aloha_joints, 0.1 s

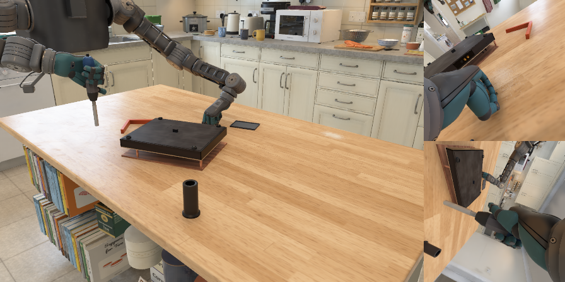R joints 66 71 -75 108 -44 21 41, 609 -217 309, 91 25 -33, -27 96 -4, 0, tips 65 96 78, 21 32 75, 5 29 62, -11 30 64. L joints 28 40 -28 65 85 -91 -94, 474 351 -7, -13 0 -99, 11 99 -2, 0, tips 18 -41 103, 19 -54 105, 7 -45 63, -10 -42 56. Torso joints 362. Base. Camera 1432 -708 521, -62 69 -38, 75 67 -1
[0.481, 0.704, -0.491, 1.131, 1.479, -1.586, -1.641, 0.00, 0.018, -0.041, 0.103, 0.019, -0.054, 0.105, 0.007, -0.045, 0.063, -0.010, -0.042, 0.056, 1.150, 1.241, -1.309, 1.881, -0.765, 0.363, 0.715, 0.00, 0.065, 0.096, 0.078, 0.021, 0.032, 0.075, 0.005, 0.029, 0.062, -0.011, 0.030, 0.064, 0.362, 0.000, 0.000, 0.000]

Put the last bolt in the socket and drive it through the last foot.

[0.462, 0.675, -0.445, 1.122, 1.433, -1.604, -1.649, 0.00, 0.018, -0.043, 0.103, 0.019, -0.051, 0.104, 0.007, -0.045, 0.063, -0.010, -0.043, 0.056, 1.153, 1.243, -1.312, 1.881, -0.768, 0.367, 0.722, 0.00, 0.065, 0.096, 0.080, 0.021, 0.032, 0.070, 0.005, 0.032, 0.058, -0.011, 0.033, 0.060, 0.362, 0.000, 0.000, 0.000]
